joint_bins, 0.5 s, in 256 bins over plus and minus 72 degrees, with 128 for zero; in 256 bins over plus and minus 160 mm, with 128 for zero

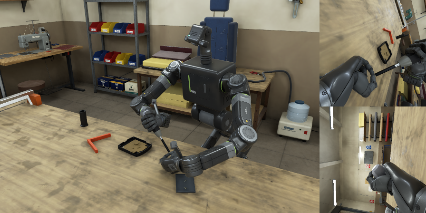R joints 64 13 -77 99 124 53 40, 558 118 252, 32 73 60, 95 -28 -16, 0, tips 36 65 102, 20 37 70, 5 35 70, -9 30 66, -21 29 65. L joints 64 37 -47 56 120 -95 22, 513 181 65, -73 -67 -12, -60 56 57, 0, tips 18 -39 106, 20 -52 108, 7 -45 63, -10 -43 56, -22 -41 51. Torso joints 184. Base. Camera 1239 922 734, -62 -69 -39, -74 67 -2

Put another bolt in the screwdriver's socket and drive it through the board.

128 129 128 128 128 128 128 0 128 128 128 128 128 128 129 128 128 128 128 128 128 128 128 118 141 131 154 128 154 133 0 128 128 128 128 128 128 128 128 128 128 128 128 128 128 128 128 128 128 128
